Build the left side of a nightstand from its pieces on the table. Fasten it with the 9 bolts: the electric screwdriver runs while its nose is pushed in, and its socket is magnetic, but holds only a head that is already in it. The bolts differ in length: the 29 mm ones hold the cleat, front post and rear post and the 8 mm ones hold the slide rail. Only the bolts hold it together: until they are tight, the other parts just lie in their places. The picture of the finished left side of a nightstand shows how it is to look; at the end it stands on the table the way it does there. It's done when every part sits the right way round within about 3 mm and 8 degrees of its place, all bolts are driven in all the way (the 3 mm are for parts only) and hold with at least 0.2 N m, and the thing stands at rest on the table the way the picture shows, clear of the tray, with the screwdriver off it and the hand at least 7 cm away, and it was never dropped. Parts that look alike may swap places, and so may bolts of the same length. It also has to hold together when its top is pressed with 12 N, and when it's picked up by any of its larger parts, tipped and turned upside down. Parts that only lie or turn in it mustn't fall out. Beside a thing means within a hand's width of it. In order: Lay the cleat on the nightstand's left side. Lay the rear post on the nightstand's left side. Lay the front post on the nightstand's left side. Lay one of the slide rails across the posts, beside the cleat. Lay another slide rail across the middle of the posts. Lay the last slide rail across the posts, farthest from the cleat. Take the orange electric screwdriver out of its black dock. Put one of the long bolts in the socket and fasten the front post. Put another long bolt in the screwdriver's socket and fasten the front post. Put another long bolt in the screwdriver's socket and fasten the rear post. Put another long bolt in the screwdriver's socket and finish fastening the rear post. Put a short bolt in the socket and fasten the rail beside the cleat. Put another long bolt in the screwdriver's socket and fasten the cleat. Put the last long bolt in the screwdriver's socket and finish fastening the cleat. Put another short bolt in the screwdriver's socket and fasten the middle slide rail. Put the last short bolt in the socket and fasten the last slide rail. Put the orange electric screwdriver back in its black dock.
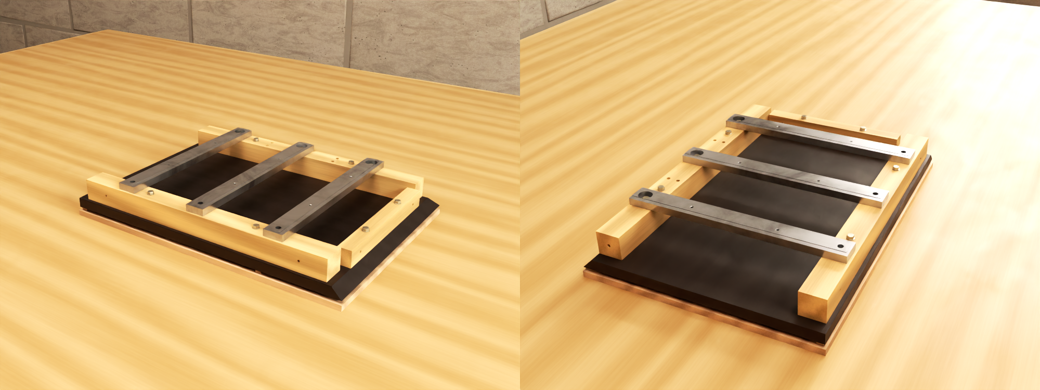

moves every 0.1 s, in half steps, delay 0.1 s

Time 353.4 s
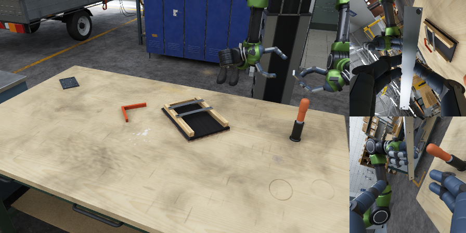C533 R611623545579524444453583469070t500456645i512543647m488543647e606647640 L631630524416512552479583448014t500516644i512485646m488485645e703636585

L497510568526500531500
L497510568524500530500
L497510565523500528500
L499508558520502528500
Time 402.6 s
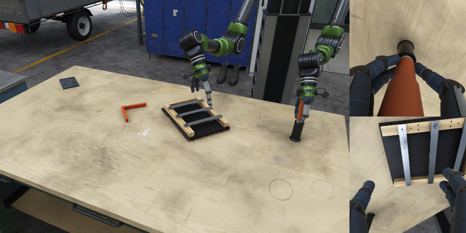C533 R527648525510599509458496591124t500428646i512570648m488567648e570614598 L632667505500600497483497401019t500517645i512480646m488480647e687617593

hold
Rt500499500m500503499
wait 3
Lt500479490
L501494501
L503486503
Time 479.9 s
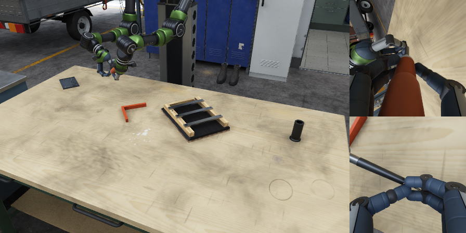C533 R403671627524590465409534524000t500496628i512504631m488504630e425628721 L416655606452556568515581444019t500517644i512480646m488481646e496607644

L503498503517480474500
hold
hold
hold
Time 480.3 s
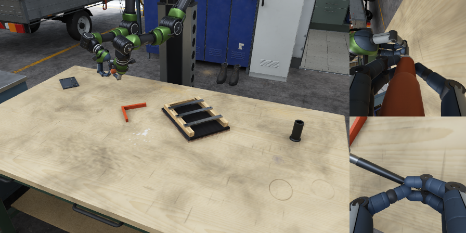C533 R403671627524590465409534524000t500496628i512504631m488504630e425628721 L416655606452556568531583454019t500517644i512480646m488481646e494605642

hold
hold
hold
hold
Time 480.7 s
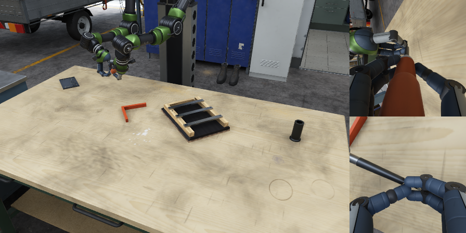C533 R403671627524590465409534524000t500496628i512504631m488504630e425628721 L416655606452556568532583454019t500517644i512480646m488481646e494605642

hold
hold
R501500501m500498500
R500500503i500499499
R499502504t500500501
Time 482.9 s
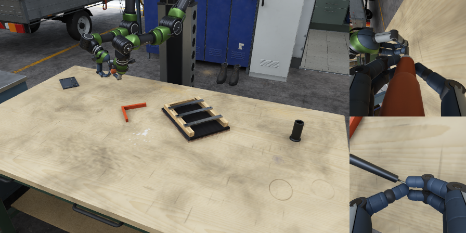C533 R402673628524590465409534524000t500491629i512508630m488508630e425628722 L416655606452556568532583454019t500517644i512480646m488481646e494605642

Ri500502500
hold
Rt500499500i500501500m500501500
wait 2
R503496503
R501494504
R500488506
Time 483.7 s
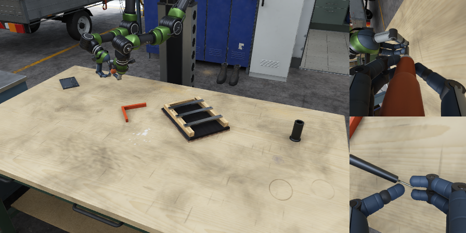C533 R402673629524590465409534524008t500487629i512512631m488512631e425628722 L416655606452556568532583454019t500517644i512480646m488481646e494605642

R497480508
R493468513
R489456517
R489452517
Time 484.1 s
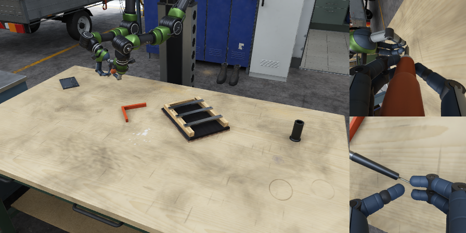C533 R401670630524590465409534524008t500487629i512512631m488512631e425628722 L416655606452556568532583454019t500517644i512480646m488481646e494605642

R490454518
R494468514
hold
R501492504
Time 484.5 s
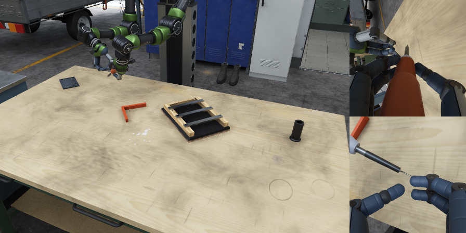C533 R399663632524590465409534524008t500487629i512512631m488512631e425628723 L416655606452556568532583454019t500517644i512480646m488481646e494605642

hold
hold
hold
hold
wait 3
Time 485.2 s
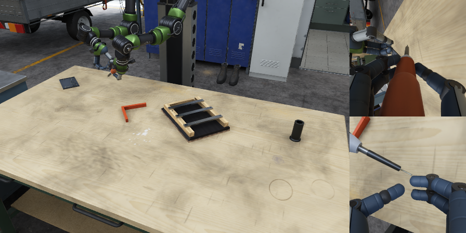C533 R399663632524590465409534524008t500487629i512512631m488512631e425628723 L416655606452556568532583454019t500517644i512480646m488481646e494605642

hold
R501498501
R497500503500502500500 L510496496497500500500
R493502504501506499500 L517492486494502497500i500518493
R483504506506516497500 L537490469490504496500
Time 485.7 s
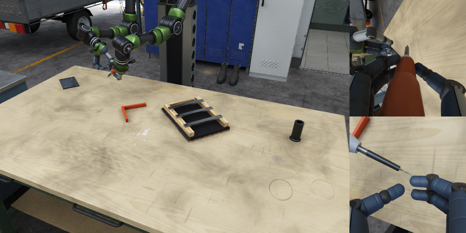C533 R399663633524590465409534525008t500487629i512512631m488512631e425628723 L417655605453557567532582453019t500517644i512480646m488481646e494605642

R473508510507524496500 L556484452484506493500
R462512513511534494500 L576482432480508492500
R456514516511538494500 L589478422474508489500
R453516516513542493500 L596474415472510489500
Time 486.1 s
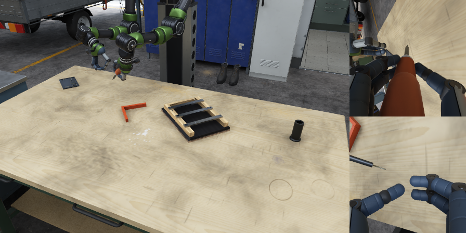C533 R393665634521592466416535541008t500487629i512512631m488512631e425628724 L427653596458565563533576444019t500517644i512480646m488481646e497605640

R452516517513544493500 L599474412472510489500m500517494
R451516516513544493500 L600474410472510489500
R451516516514546494500 L600474410472510489500
R451514516514544494500 L601472412470510487500
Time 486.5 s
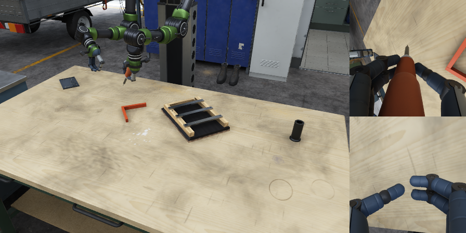C533 R385668636517593468430534562008t500487629i512512631m488512631e425628725 L443650581465577554534564431019t500517644i512480646m488481646e502605636

R449514514514544494500 L600472410472510486500
R449514514513544493500 L600474410472510486500
R449514514513546493500 L600476410472510486500
R451516516513546493500 L601476412470510487500
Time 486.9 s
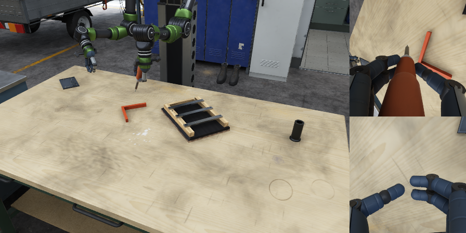C533 R377671639514595472449531580008t500487629i512512631m488512631e425628725 L459646566474586543534550420019t500517644i512480646m488481646e506604632

R451516516513544493500 L599476412470510487500
R451516516513544493500 L600474410472510489500
R448516516514544494500 L599474412472510489500
R449516514514544494500 L600476413470510487500
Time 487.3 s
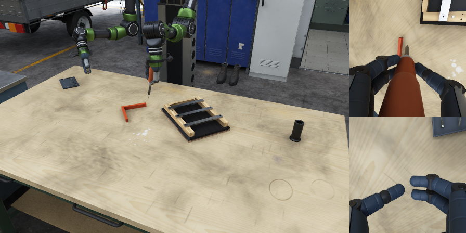C533 R368673641512596476471526592008t500487629i512512631m488512631e424628725 L475643551482593530532535412019t500517644i512480646m488481646e511603629

R448516516514546494500 L599478415470510487500
R448516516513546493500 L599476412470510487500
R448514516513544493500 L597476413470510487500
R448514516513544493500 L597478413472508489500
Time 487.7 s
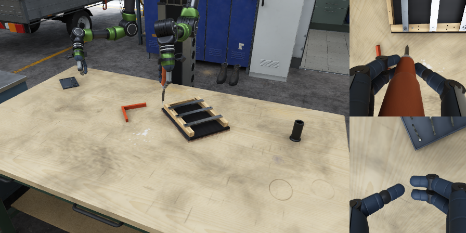C533 R360676643511598481496520598008t500487629i512512631m488512631e422628724 L491640537489598516529518406019t500517644i512480646m488481646e516601625

R449516517514544494500 L594480419472508489500
R449516517514544494500 L583490430476508490500
R449516514514544494500 L568504443480506492500
R451514513513542493500 L545518463486504494500
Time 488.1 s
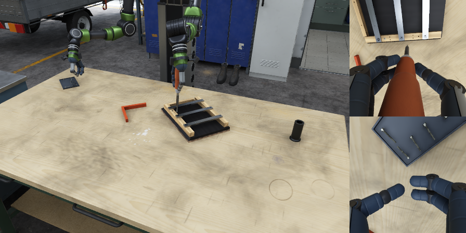C533 R351679646511598486521511597008t500487629i512512631m488512631e419627722 L504639524495600503525504403019t500517644i512480646m488481646e520600623

R453514513511540494500 L527530479
R462512513510534496500 L513532493
R470508510508526497500 L506528500
R483504509 L503516503
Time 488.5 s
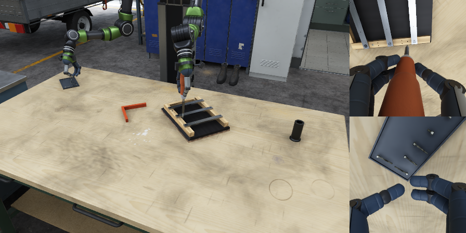C533 R345682647512599490540505592008t500487629i512512631m488512631e416626720 L508644521497600500524501403019t500517644i512480646m488481646e522600623

R490500504503508500500
L500500503
L500498503
hold
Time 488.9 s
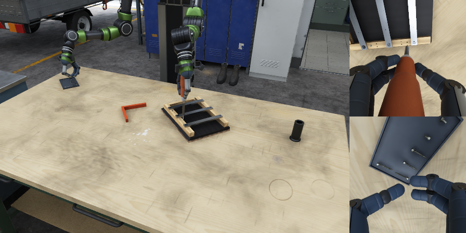C533 R344682648512599491543503590008t500487629i512512631m488512631e415626720 L508645521497600500525500403019t500517644i512480646m488481646e522600623

hold
hold
hold
hold
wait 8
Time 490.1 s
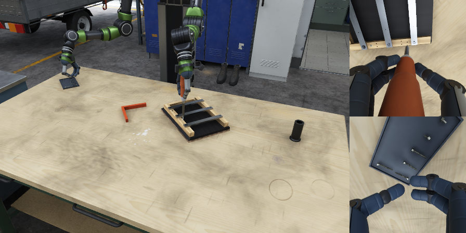C533 R344682648512599491543503590008t500487629i512512631m488512631e415626720 L508645521497600500524500403019t500517644i512480646m488481646e522600623

hold
hold
Lm500518493
hold
hold
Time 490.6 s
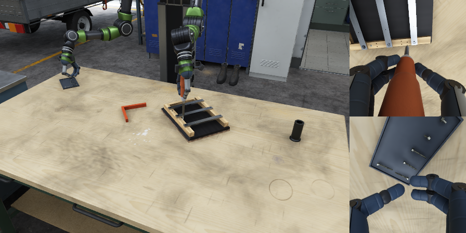C533 R344682648512599491543503590008t500487629i512512631m488512631e415626720 L508645521497600500524500403019t500517644i512480646m488481646e522600623

hold
hold
hold
hold
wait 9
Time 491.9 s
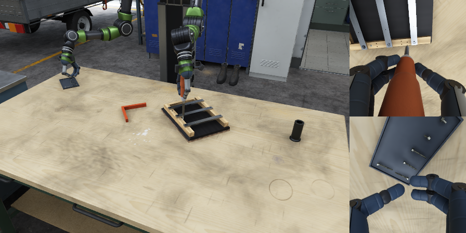C533 R344682648512599491543503590008t500487629i512512631m488512631e415626720 L508645521497600500524500403019t500517644i512480646m488481646e522600623

hold
hold
hold
hold
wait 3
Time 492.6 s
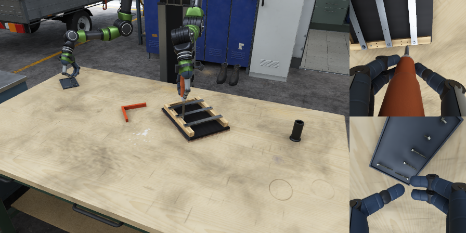C533 R344682648512599491543503590008t500487629i512512631m488512631e415626720 L508645521497600500524500403019t500517644i512480646m488481646e522600623

hold
hold
hold
hold
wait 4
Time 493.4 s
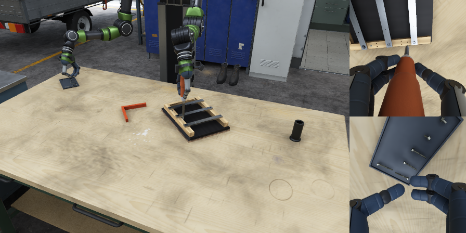C533 R344682648512599491543503590008t500487629i512512631m488512631e415626720 L508645521497600500524500403019t500517644i512480646m488481646e522600623

hold
hold
hold
hold
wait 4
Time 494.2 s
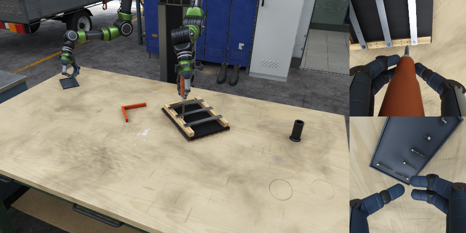C533 R344682648512599491543503590008t500487629i512512631m488512631e415626720 L508645521497600500524500403019t500517644i512480646m488481646e522600623

hold
hold
hold
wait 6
L503500503
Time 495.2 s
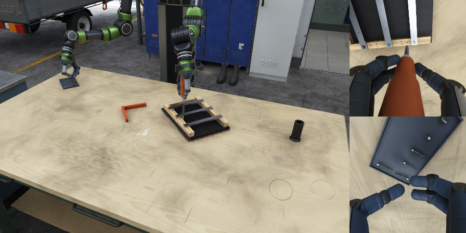C533 R344682648512599491543503590008t500487629i512512631m488512631e415626720 L508645521497600500524500403019t500517644i512480646m488481646e522600623

L504504504
L506508506
L506508506
L507508504
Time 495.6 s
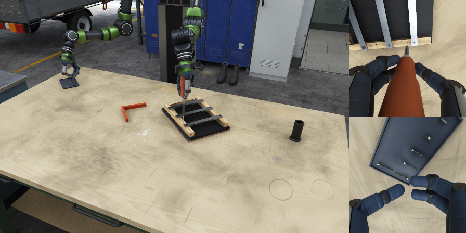C533 R344682648512599491543503590008t500487629i512512631m488512631e415626720 L508646522497600500524500403019t500517644i512480646m488481646e522601624

L506508503
L504510504
L503508503
L500508503
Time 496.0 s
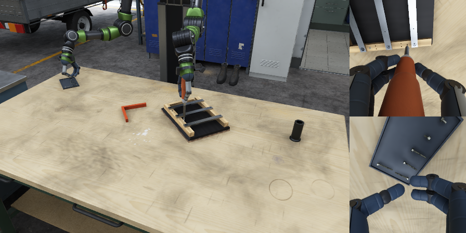C533 R344682648512599491543503590008t500487629i512512631m488512631e415626720 L509648522497600500524500403019t500517644i512480646m488481646e522602624

L499504501
L499504501
L499502501
L499502501
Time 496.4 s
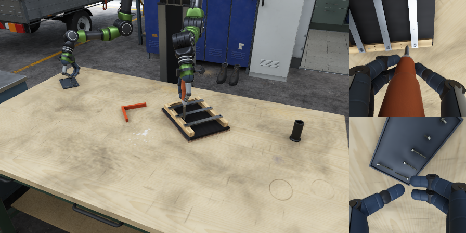C533 R344682648512599491543503590008t500487629i512512631m488512631e415626720 L509650522497600500525500403019t500517644i512480646m488481646e522602624

L499502501
L500504503
L500508503
L500510503
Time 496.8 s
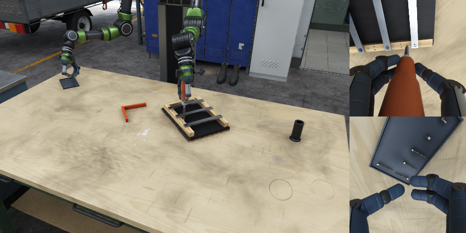C533 R344682648512599491543503590008t500487629i512512631m488512631e415626720 L508651522497600500524500403019t500517644i512480646m488481646e522602624

L500512503
L501512501
L501512501
L501510501
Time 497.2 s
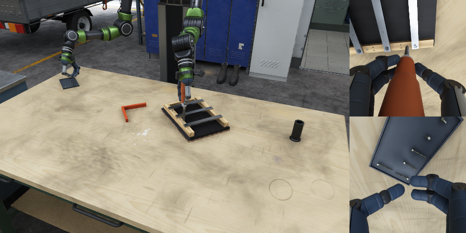C533 R344682648512599491543503590008t500487629i512512631m488512631e415626720 L508653522497600500524501403019t500517644i512480646m488481646e522602624

L500506503
L500504503
L500504503
L500504503
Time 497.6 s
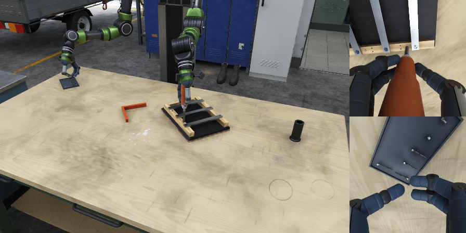C533 R344682648512599491543503590008t500487629i512512631m488512631e415626720 L508655522497600500525500403019t500517644i512480646m488481646e522602624

L500504503
L500504503
L501496501t500479491
hold
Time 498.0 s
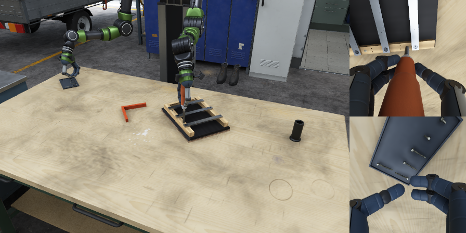C533 R344682648512599491543503590008t500487629i512512631m488512631e415626720 L508655522497600499525500403019t500517644i512480646m488481646e522602624

hold
hold
hold
hold
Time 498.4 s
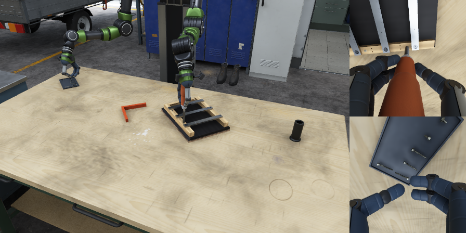C533 R344682648512599491543503590008t500487629i512512631m488512631e415626720 L508655522497600500525500403019t500517644i512480646m488481646e522602624

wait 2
L500500503
L500506503
L500512503
L500518503
L500522503
L500522503
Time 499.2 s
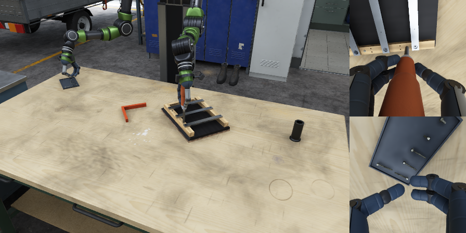C533 R344682648512599491543503590008t500487629i512512631m488512631e415626720 L508657521497600499525500403019t500517644i512480646m488481646e522601624

L501522504
L501524504
L501528504
Lt500479490i500518494
